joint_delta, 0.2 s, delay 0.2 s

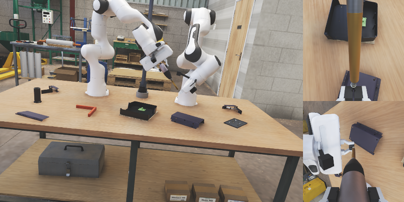R joints 36 0 19 131 57 17 18, 422 122 324, 15 64 -75, -17 -73 -66, 37. L joints -20 -4 23 148 50 58 43, 453 247 192, -15 -62 -77, -97 24 0, 2. Camera 1781 46 527, -95 2 -30, -1 99 10

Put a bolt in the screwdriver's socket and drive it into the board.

R501504501498505496495490 L500499500500500502501498
